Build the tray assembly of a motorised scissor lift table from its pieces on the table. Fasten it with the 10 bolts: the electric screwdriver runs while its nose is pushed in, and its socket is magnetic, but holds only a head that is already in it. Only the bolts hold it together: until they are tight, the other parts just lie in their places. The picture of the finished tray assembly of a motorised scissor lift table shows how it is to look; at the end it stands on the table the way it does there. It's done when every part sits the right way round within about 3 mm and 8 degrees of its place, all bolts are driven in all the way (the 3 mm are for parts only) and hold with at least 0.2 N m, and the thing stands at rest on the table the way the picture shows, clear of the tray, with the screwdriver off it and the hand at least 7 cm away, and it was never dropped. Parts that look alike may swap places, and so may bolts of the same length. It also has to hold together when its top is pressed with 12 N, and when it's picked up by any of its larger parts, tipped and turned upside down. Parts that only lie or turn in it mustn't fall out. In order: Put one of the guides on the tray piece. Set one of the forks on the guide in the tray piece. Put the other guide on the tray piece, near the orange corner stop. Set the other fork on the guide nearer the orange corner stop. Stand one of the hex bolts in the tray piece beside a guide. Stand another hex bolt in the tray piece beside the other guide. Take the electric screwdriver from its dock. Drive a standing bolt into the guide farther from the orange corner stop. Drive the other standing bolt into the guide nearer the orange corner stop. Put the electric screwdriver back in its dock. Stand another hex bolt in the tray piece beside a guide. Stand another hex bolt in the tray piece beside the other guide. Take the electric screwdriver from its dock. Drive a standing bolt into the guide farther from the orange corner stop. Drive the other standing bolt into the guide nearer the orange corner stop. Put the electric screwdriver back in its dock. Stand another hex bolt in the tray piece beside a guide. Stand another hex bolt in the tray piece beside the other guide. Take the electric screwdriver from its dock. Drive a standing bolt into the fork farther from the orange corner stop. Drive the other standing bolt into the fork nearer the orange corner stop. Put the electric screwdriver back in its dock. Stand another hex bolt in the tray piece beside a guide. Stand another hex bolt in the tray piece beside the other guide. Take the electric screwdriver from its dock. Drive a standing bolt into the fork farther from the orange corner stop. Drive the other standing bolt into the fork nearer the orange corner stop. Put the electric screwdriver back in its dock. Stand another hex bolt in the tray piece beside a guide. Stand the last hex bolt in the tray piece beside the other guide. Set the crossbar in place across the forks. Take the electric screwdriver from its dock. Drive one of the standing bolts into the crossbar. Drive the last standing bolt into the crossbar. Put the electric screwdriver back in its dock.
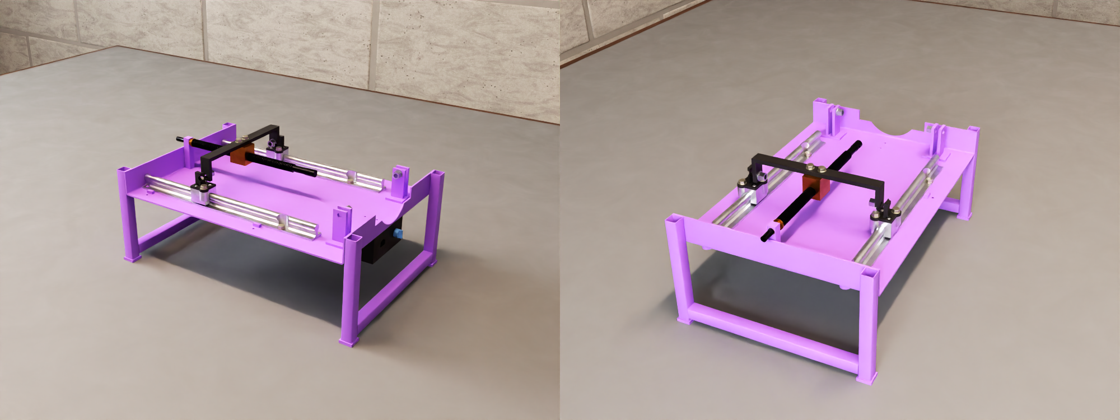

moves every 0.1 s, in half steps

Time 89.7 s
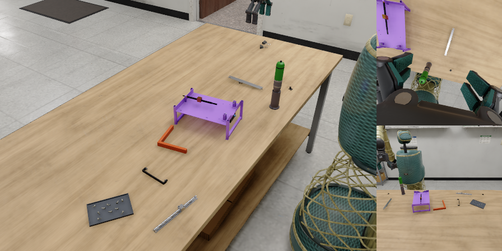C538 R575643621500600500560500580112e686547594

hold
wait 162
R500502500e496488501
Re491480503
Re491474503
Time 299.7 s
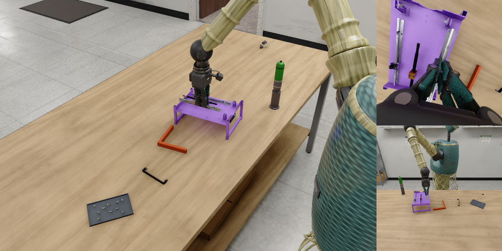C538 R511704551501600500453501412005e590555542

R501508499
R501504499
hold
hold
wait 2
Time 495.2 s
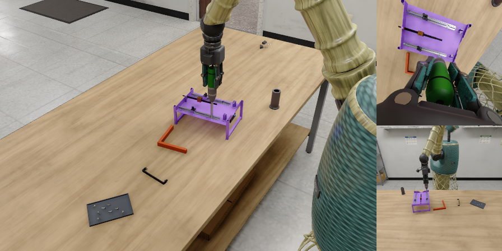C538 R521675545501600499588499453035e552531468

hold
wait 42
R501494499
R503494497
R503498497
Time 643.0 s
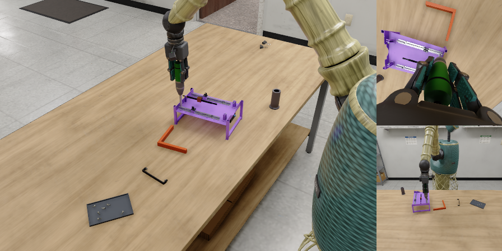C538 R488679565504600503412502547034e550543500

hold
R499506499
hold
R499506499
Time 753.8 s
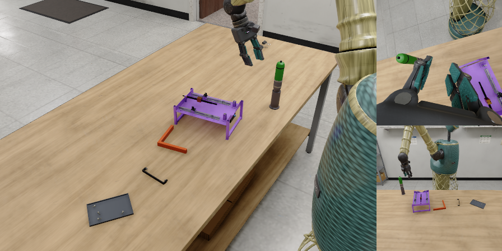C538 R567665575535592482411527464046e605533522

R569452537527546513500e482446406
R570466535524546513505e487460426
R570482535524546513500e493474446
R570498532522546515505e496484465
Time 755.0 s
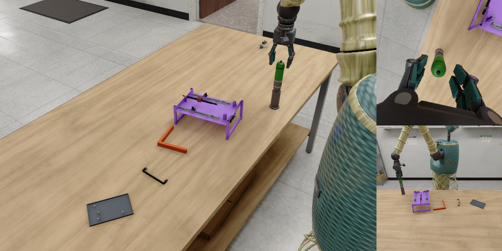C538 R598680590500600500412500547062e606528513

R501548501
R500546500500500500496
R500544500
R503538500
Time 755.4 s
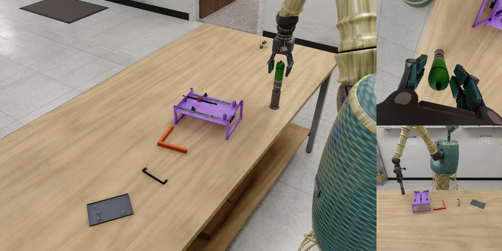C538 R598690590500600500412500547063e606533521

R501532499
R499522499
R499516499
R501510499
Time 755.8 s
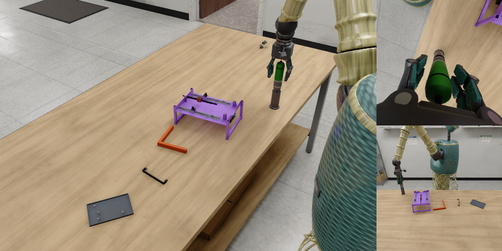C538 R598695590500600500412500547063e606536526

hold
hold
hold
hold
hold
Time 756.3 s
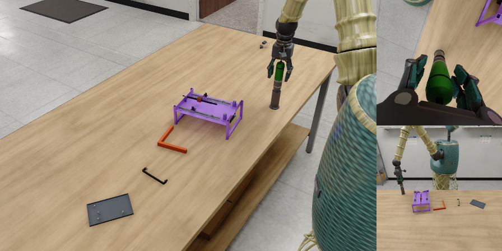C538 R599695590500600500412500547063e606536526

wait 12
R499500499500500500460
R499500499500500500460
R501500499500500500460
R501498499
hold
hold
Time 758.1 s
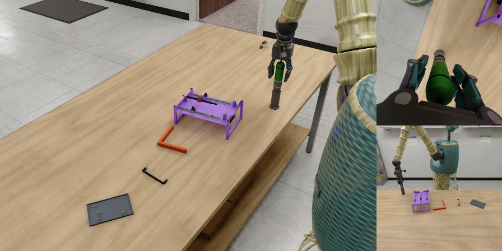C538 R599695590500600500412500547046e606536526

R499500499500500500460
R499500499500500500490
R499500499500500500490
R500500500500500500490
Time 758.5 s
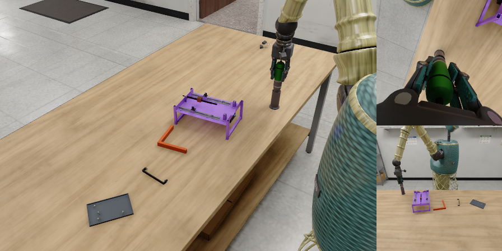C538 R598695590500600500412500547035e605536526

hold
hold
hold
hold
hold
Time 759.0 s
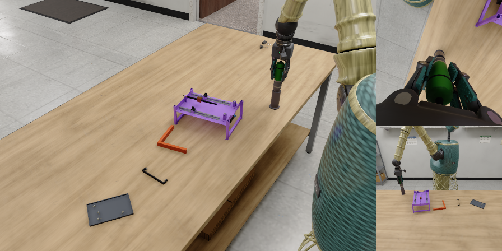C538 R598695590500600500412500547035e606536526

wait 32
R500498497
R500494497
R501486499
R501474499e498488483
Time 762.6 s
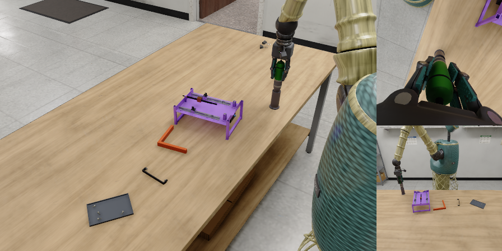C538 R599694590500600500412500547035e606536525

R501462499
R501454499
R500446497
R499442499
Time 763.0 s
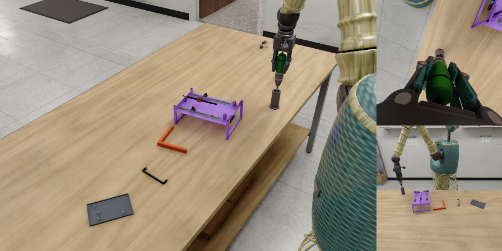C538 R599684590500600500412500547035e606531519

R500440500e498476460
R499438501e491478459
R497436500e490476455
R493434496
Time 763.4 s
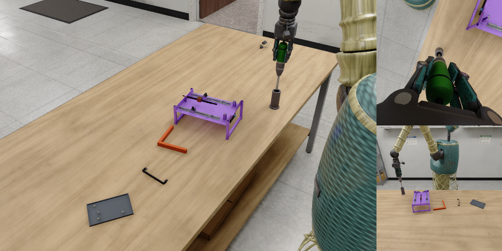C538 R598671590500600500412500547035e605526510

R485434493e487478452
R476436490e467482448
R464444485e447486448
R451452483
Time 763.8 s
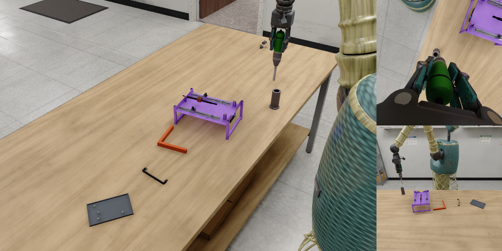C538 R592658588500600500412500547035e598522499

R437456478e460490453
R427462467501500501500
R416472462e457494452
R410484459
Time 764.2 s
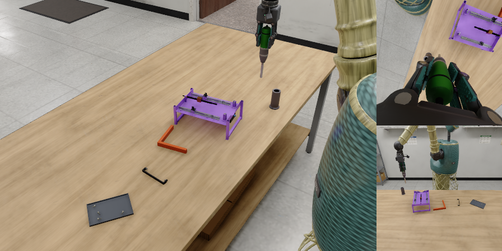C538 R574651581500600501412499547035e589520488

R412498454
R420508452e457504467
R427518453
R432524458
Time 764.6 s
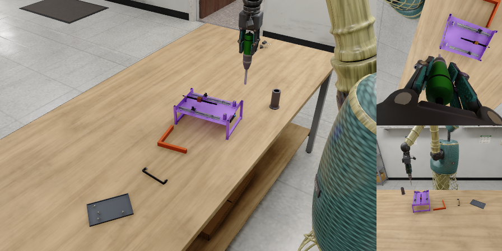C538 R558654572500600501412499547035e578521481

R444532465
R461538471e469512499
R472538477
R481534483
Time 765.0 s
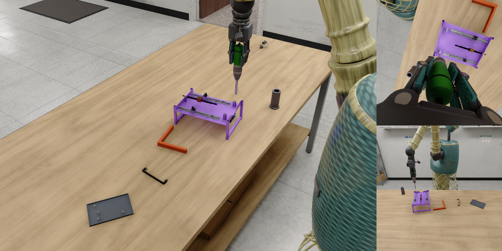C538 R548663566500600501412499547035e571523480

R487528490
R494522494
R500514497
R501508499
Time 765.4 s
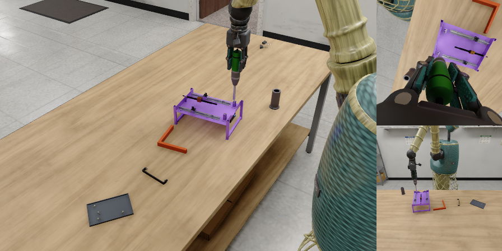C538 R546668565499600501412499547035e570525483

hold
hold
hold
hold
R501496499
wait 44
R503498497
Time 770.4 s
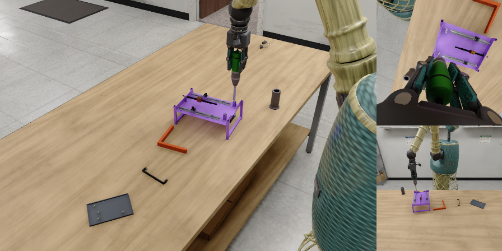C538 R547669565499600501412499547035e570525484

R504500496
R504502499
R503502500
R501504499
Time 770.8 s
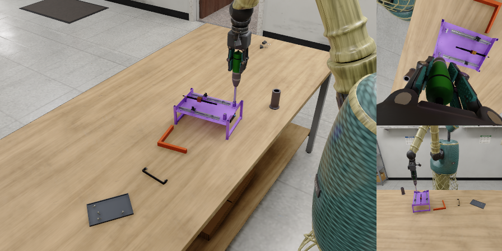C538 R547670565499600501412499547035e570525485

R500506497
R501508499
R500508500
R499508501
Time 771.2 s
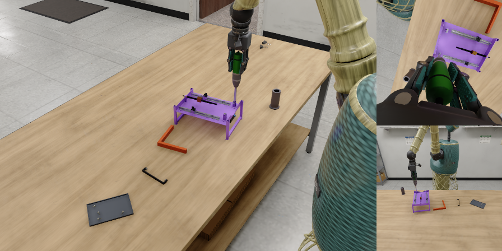C538 R547670565499600501412499547035e570525486

hold
hold
hold
hold
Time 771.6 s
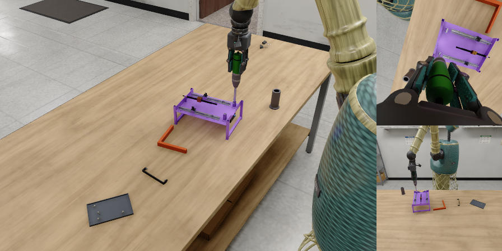C538 R547671565499600501412499547035e570525486

hold
hold
hold
hold
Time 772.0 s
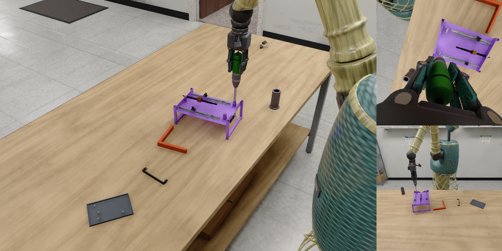C538 R547671565499600501412499547035e570525486

hold
hold
hold
R501502499
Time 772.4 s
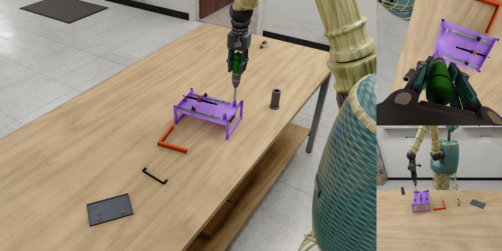C538 R547671565499600501412499547035e570525486

R501500499
R500492500
R500482500e496498484
R499472501
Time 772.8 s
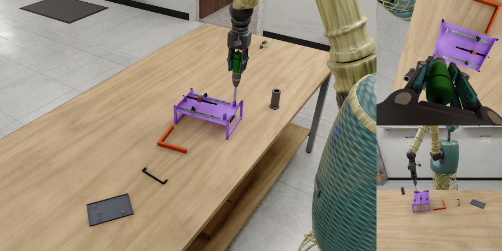C538 R547670565499600500412499547035e570525484

R497462500
R493458504
R483456508
R469462514
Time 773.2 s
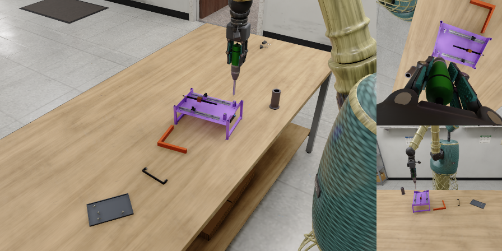C538 R546662566499600501412499547035e571523480

R456468518e475510491
R443474524
R433482531
R431492535501500499500
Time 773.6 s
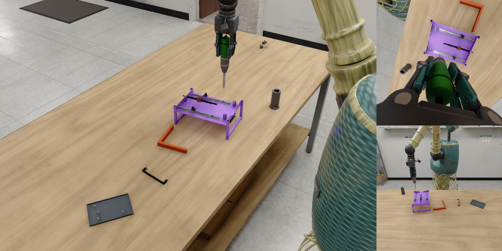C538 R533656572500600501412500547035e565526480

R436502534e457530522
R441508529
R450514523
R463522516e471524525
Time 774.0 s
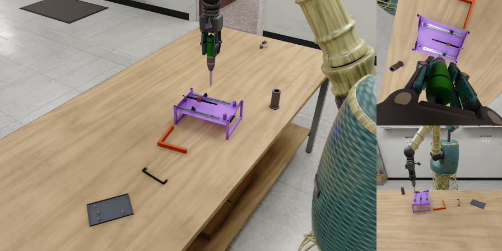C538 R520658579501600501412500547035e556533486

R476528512
R484530507
R493530501
R500526497e488512511
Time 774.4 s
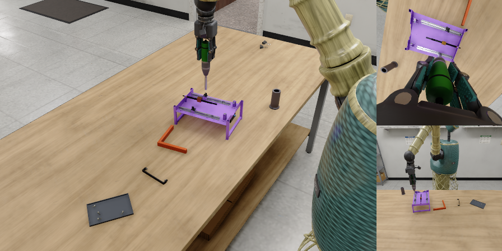C538 R516665581500600501412500547035e552537490

R501522496
R500514497
R503506497
R503500497
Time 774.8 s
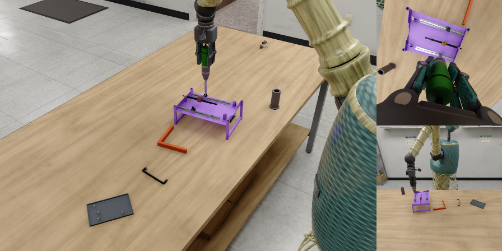C538 R516670581500600501412500547035e551538492

hold
R500496497
hold
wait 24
R501500499
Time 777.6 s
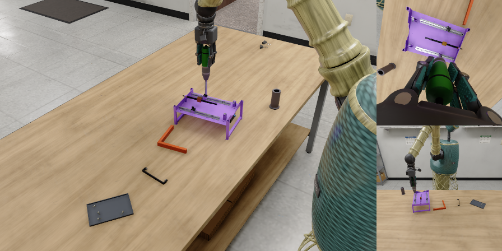C538 R516670581500600501412500547035e551538492

R500504500
R499506499
R499504499
R501504499
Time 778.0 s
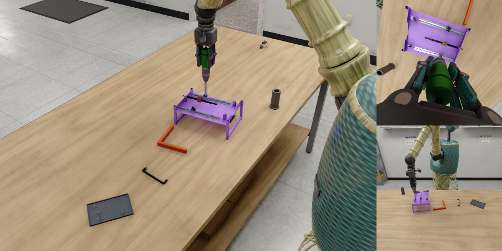C538 R516672581500600501412500547035e550539493

R501504499
R500496497
hold
hold
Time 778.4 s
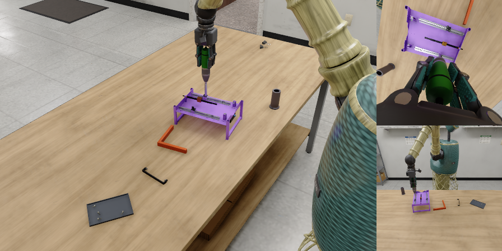C538 R516672581500600501412500547035e550539493

hold
hold
hold
hold
hold
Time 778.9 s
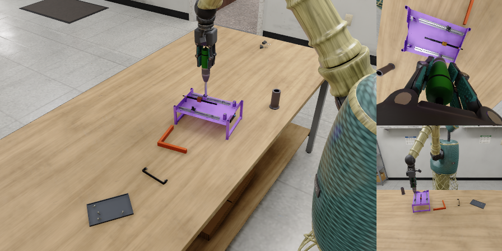C538 R516672581500600501412500547035e550539493

hold
R501498499
R501502499
R501506499
R501508499
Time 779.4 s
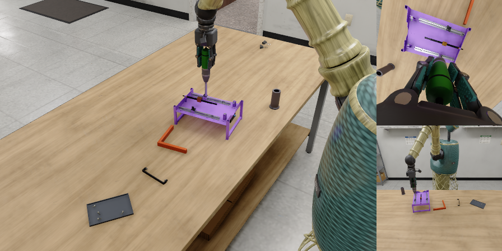C538 R516673581500600501412499547035e550539493

hold
hold
hold
hold
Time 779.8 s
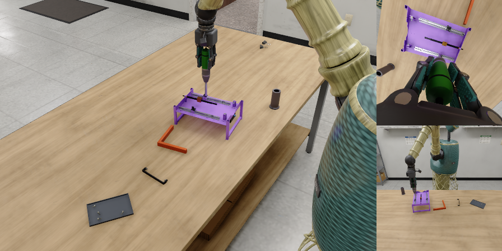C538 R516673581500600501412500547035e550539494

R500506500
hold
hold
hold
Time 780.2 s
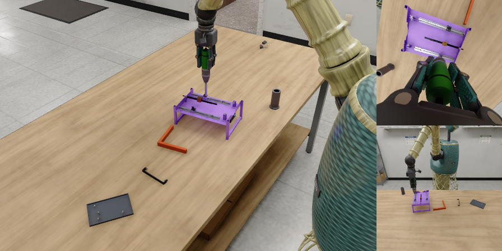C538 R516673581500600501412500547035e550539494

R501506499
hold
hold
hold
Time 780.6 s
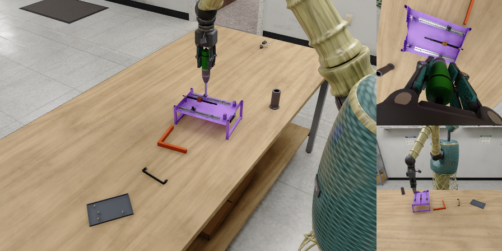C538 R516673581500600501412499547035e551539494

hold
hold
R500506500
hold
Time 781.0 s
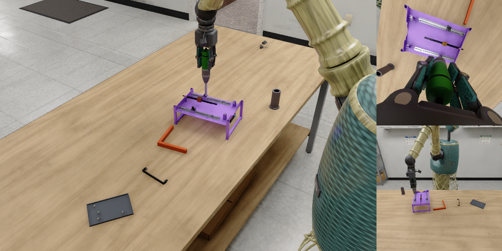C538 R516673581500600501412500547035e550540494

hold
R501506499
hold
hold
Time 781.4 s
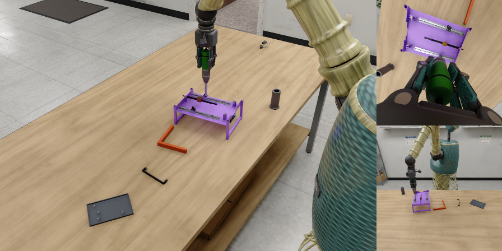C538 R516674581500600501412499547035e551540494

hold
hold
R500506500
hold
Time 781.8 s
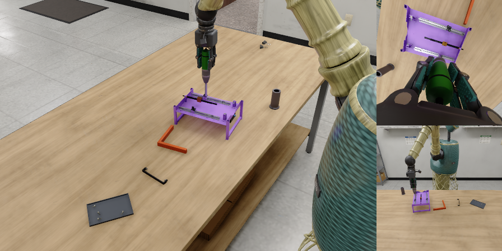C538 R516674581500600501412500547035e550540494

hold
hold
R500506497
hold
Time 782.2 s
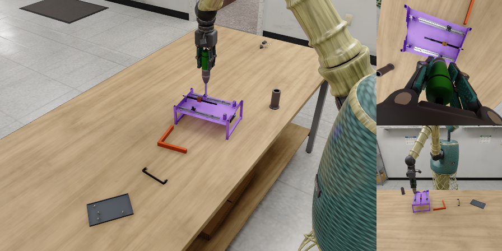C538 R516674581500600501412500547035e550540494

hold
hold
hold
R500506500
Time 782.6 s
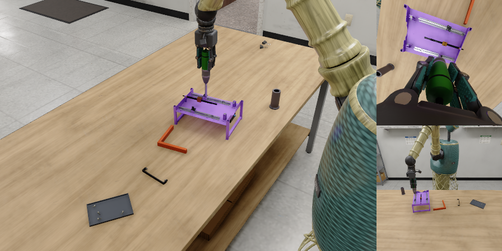C538 R516674581500600501412500547035e550540494

hold
hold
R501506499
hold
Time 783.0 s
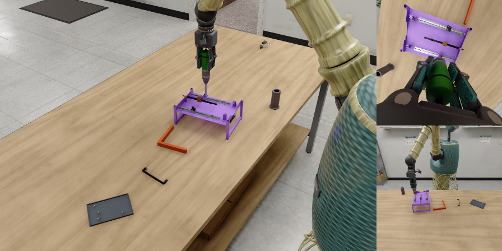C538 R516674581500600501412499547035e550540494

hold
R500506500
hold
hold
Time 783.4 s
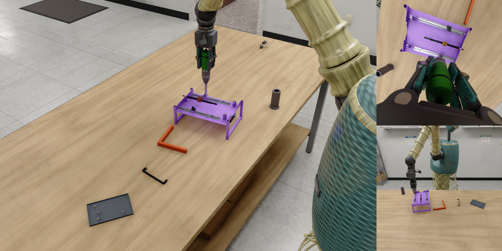C538 R516674581500600501412500547035e550540494

R501506499
hold
hold
hold
